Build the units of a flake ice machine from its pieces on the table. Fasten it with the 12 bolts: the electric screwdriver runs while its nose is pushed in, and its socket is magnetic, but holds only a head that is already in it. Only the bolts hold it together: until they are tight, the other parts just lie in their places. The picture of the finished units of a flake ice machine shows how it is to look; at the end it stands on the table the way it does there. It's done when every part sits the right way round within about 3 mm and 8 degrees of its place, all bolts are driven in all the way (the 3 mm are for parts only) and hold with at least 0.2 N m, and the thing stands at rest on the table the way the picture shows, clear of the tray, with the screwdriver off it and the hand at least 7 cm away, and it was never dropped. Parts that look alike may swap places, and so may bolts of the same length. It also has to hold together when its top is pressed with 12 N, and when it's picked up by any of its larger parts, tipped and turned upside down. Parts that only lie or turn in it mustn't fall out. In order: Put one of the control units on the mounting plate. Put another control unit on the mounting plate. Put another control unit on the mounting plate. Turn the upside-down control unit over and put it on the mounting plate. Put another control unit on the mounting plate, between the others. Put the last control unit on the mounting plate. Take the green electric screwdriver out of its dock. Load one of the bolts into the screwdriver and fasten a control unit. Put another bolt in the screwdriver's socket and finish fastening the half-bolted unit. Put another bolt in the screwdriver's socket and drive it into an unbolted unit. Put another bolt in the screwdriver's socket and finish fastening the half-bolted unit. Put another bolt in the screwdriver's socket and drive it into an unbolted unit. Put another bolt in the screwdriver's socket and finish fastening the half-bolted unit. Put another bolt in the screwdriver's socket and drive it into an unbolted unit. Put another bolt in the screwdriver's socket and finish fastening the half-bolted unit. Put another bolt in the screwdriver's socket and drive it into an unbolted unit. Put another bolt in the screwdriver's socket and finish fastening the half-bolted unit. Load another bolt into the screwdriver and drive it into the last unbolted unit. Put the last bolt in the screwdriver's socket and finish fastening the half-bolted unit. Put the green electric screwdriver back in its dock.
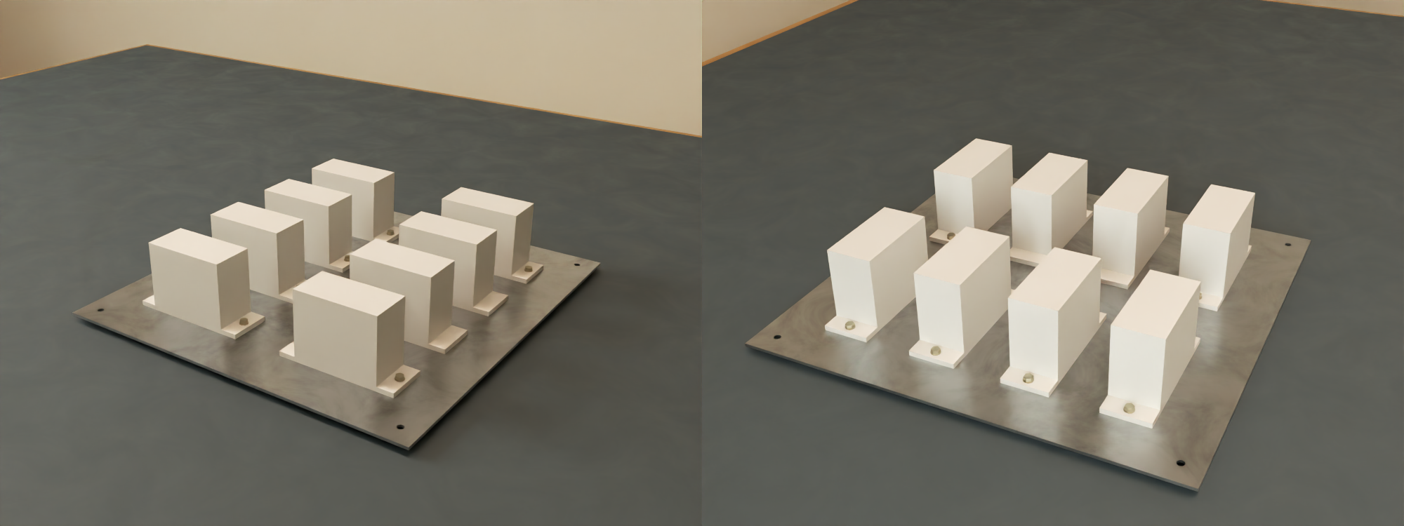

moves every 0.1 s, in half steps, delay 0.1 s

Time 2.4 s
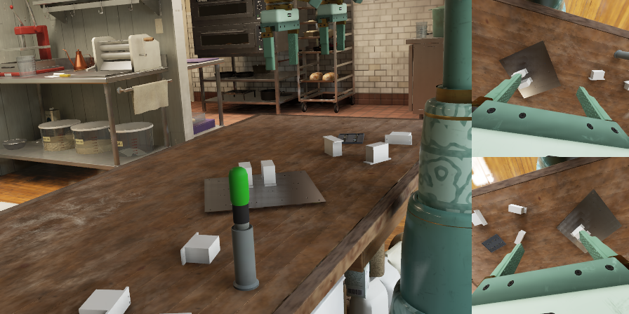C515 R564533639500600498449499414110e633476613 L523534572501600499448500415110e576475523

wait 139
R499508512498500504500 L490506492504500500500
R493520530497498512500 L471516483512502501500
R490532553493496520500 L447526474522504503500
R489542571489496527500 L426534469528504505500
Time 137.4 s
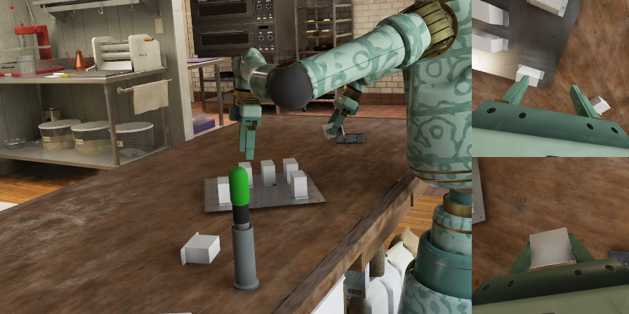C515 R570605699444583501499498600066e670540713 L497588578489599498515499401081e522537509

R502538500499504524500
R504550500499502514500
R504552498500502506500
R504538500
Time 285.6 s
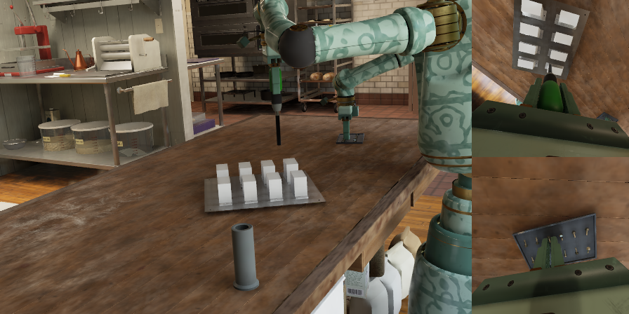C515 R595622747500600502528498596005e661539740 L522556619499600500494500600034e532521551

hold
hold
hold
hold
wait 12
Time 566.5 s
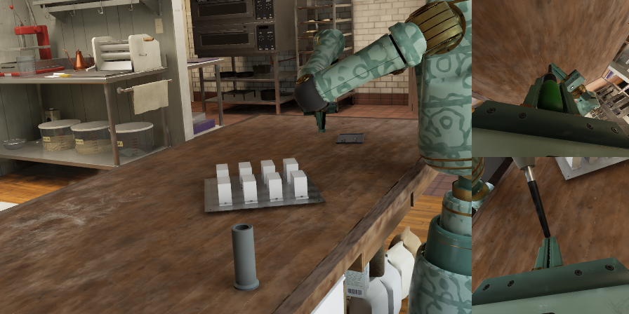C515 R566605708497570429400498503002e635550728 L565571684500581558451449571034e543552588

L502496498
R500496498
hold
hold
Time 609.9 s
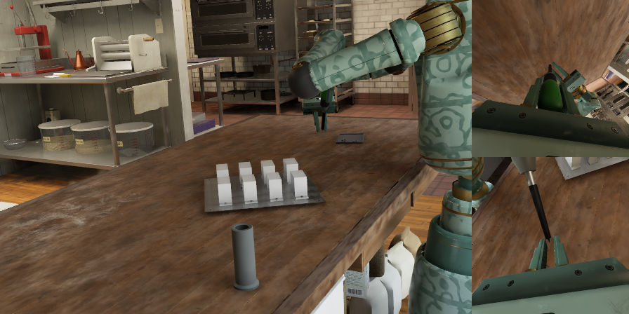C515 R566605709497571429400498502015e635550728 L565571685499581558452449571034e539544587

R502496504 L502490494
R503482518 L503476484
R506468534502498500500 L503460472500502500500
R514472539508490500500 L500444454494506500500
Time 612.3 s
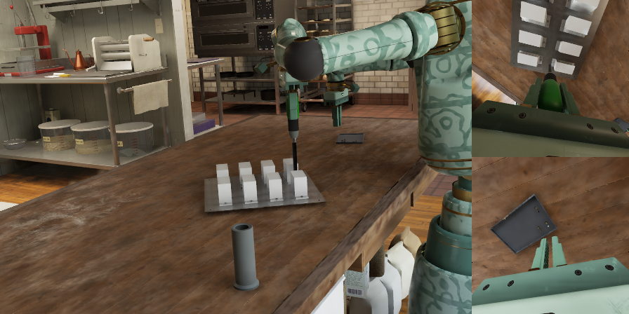C515 R584608740499600499445498417009e657548738 L532574614499600500494500600034e534528543

R511518514509472520500
R506516510509474520500
R504516508507480516500
R506522506504488510500
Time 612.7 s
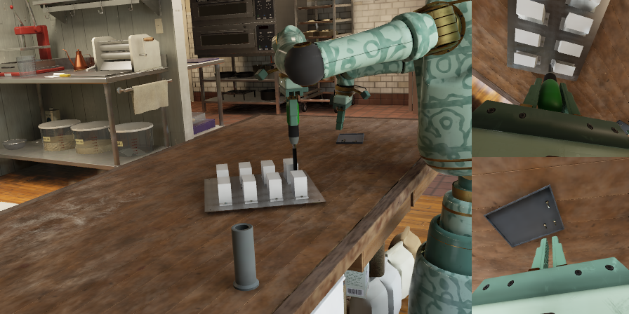C515 R585611743484599505464499407009e667550738 L532577615499600500494500600034e534530543

R506524504502492506500
R504514502 L500496500498500500500
hold
L502498500
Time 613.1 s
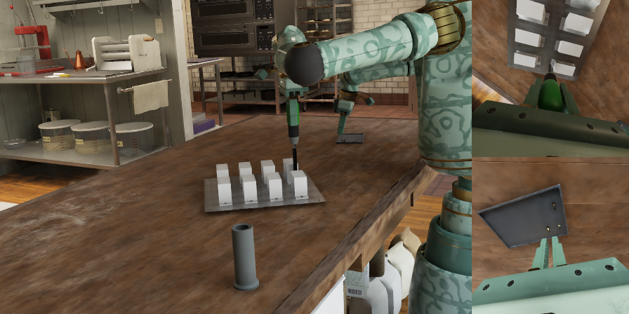C515 R586615744479598506470499405009e671551738 L532577615499600500494500600034e534530544

hold
hold
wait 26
L500498500
L496498502
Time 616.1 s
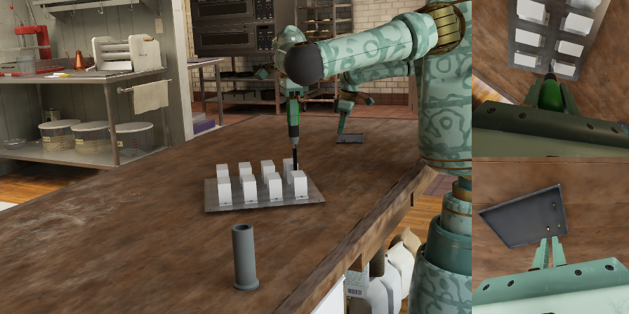C515 R586615744479598506470499405009e671551738 L532577615499600499494501600034e534530544

L492500506502500500500
L492502508
L494502506
hold
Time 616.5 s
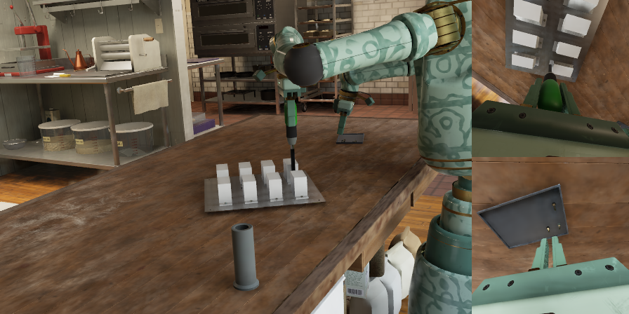C515 R586615744479598506470499405009e671551738 L530578617499600500494500600034e534531545

L500498500
L500500500
hold
L502500498
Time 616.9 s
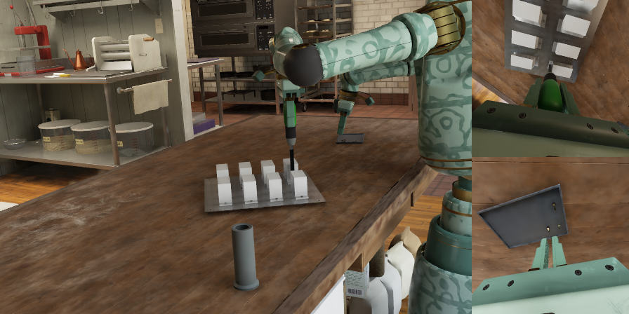C515 R586615744479598506470499405009e671551738 L530579617499600500494500600034e534531545

hold
hold
hold
L500500500
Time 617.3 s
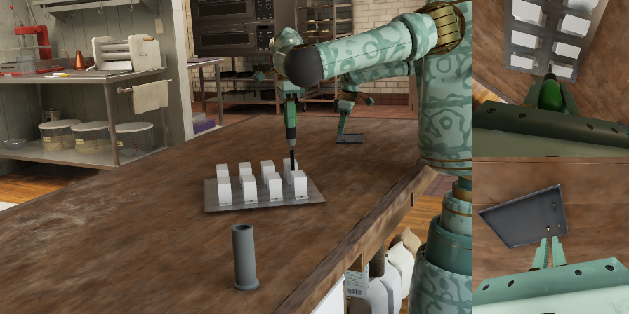C515 R586615744479598506470499405009e671551738 L530579617499600500494500600034e534531545

hold
L502500500
L502500498
L502502500
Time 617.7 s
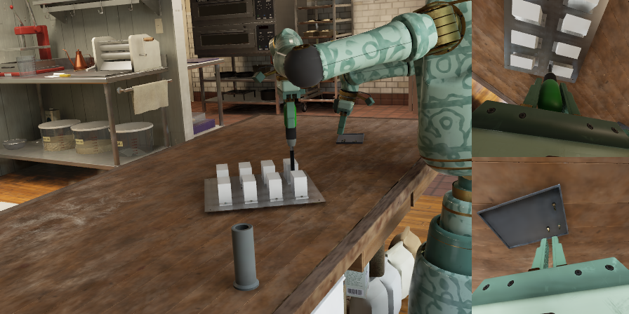C515 R586615744479598506470499405009e671551738 L530579617499600500494500600034e534532545

L502502500
L502502500
L502502500
L502502500
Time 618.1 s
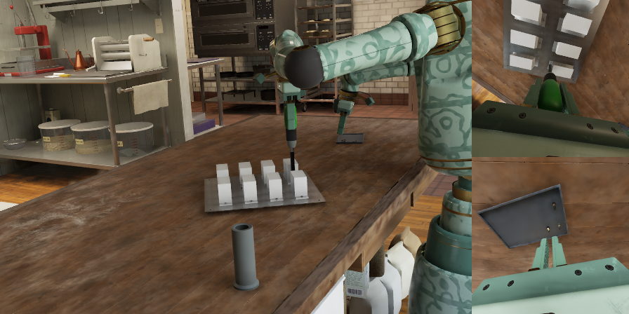C515 R586615744479598506470499405009e671551738 L530580617499600500494500600034e534532545

L502498500
hold
hold
hold
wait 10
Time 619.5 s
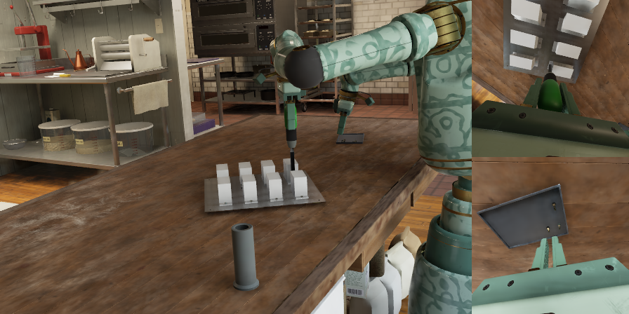C515 R586615744479598506470499405009e671551738 L530580617498600500494500600034e534532545

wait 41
L502502498
L502504498
L502508500
L502508500
hold
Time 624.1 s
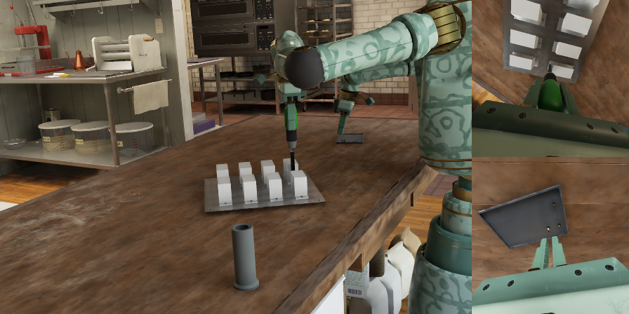C515 R586615744479598506470499405009e671551738 L531581617498600500494500600034e534532545

hold
hold
hold
hold
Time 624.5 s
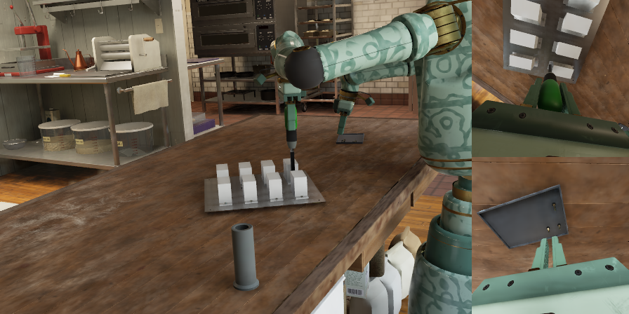C515 R586615744479598506470499405009e671551738 L531581617498600500494500600034e534532545

hold
L502506500e500496500
hold
L502506498
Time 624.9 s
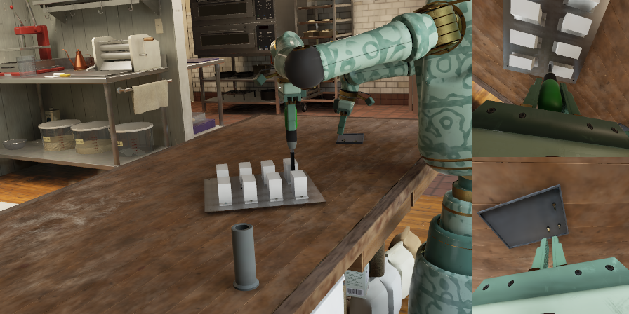C515 R586615744479598506470499405009e671551738 L531581617498600500494500600034e534532545

L502508498
hold
hold
L502508500
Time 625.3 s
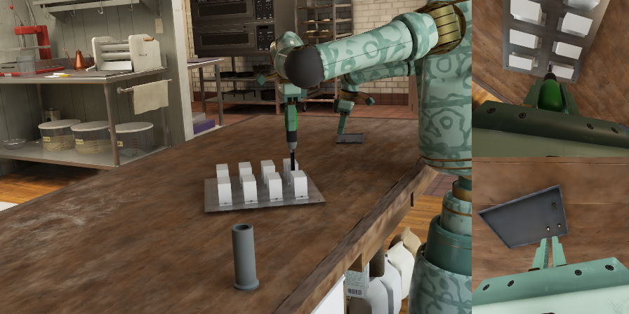C515 R586615744479598506470499405009e671551737 L531581617498600500494500600034e534532545

hold
hold
R500504500498502494500
R502508500495502486500
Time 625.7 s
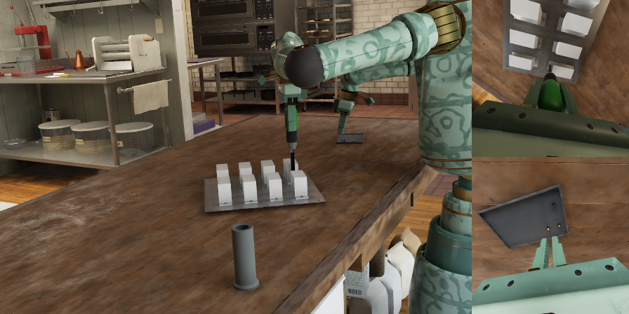C515 R586616744479598505470499405009e671551737 L531582617498600500494500600034e534532545

R500510498493502484500 L500508498
R500510498493504480500
R502510500493504478500
R502510500495502482500 L502508500
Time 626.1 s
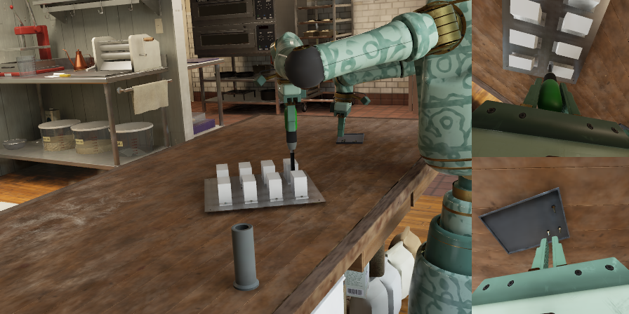C515 R587618744494600500467498406009e662552736 L530582617498600500494500600034e534532545

R502510498495502488500
R502510498498502492500
R502510500
R502508498 L502508498
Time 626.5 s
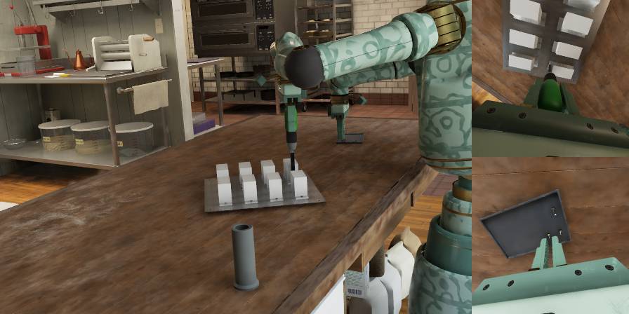C515 R587620744500600498466498406009e659552736 L531582617498600500494500600034e534532545

R502506498
R502506500
R500504500
R498504500 L502508500
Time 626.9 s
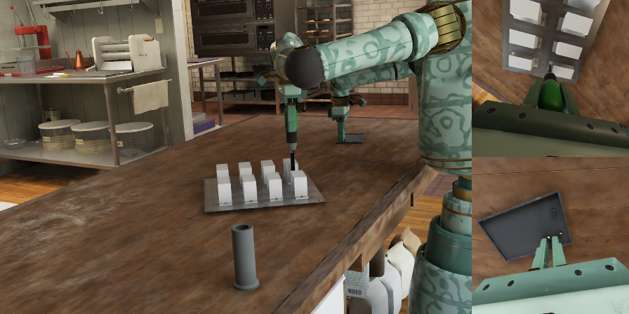C515 R587622744501600498466499406009e659553735 L531582617498600500494500600034e534532545

R498504498
R500504498
R500504500 L502508498
R500500500
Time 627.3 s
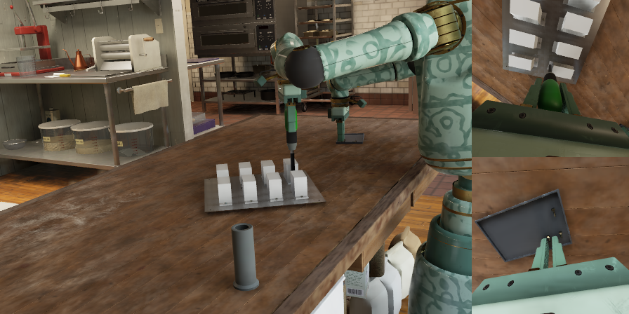C515 R587622744500600498466499406009e658553735 L531582617498600500494500600034e534532545

hold
hold
hold
hold
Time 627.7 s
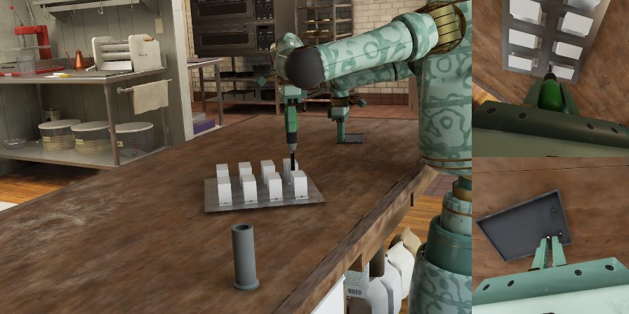C515 R587622744500600498466498406009e658553735 L531582617498600500494500600034e534532545

hold
R500500500500500500503
R500500500500500500503 L502508500
R500500498500500500495
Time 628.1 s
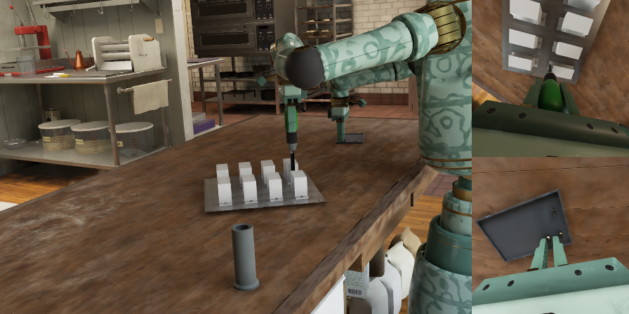C515 R587622744500600498466498406012e658553735 L531582617498600500494500600034e534532545

hold
L502508498
hold
hold
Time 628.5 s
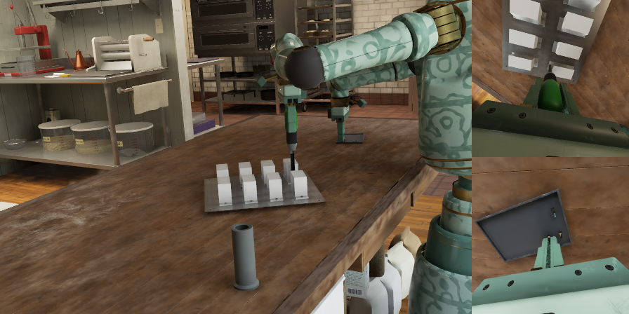C515 R587622743500600498466499406004e658553735 L531582617498600500494500600034e534532545

R502500500
R504500498 L502508500
R506500498
R504502498
hold
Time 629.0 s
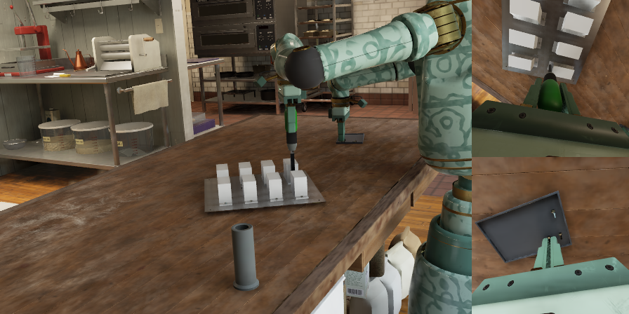C515 R588622743500600498466499406004e659553735 L531582617498600500494500600034e534532545

R502502500500500500495
hold
hold
hold
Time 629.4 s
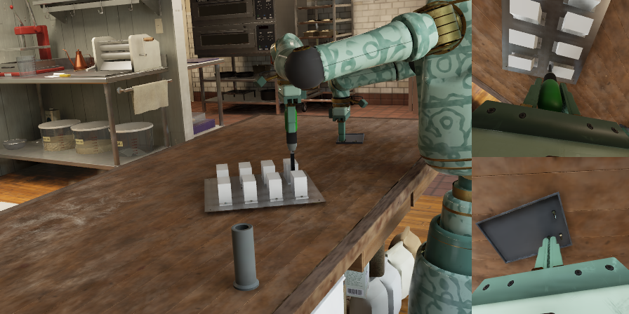C515 R588622743500600498466499406002e660553735 L531582617498600500494500600034e534532545

hold
hold
hold
hold
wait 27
